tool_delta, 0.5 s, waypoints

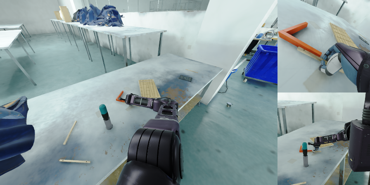R -69 607 579, -20 97 11, 36 -3 93, 0, tips 15 31 91, 16 46 92, 6 37 55, -8 35 49, -18 34 45. Base. Head -70 39. Camera 608, 0 63 77, 100 0 0

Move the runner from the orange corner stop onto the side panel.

R517500433t501503498i501496498m500500500r500500500l500500500 B500500500 E500500
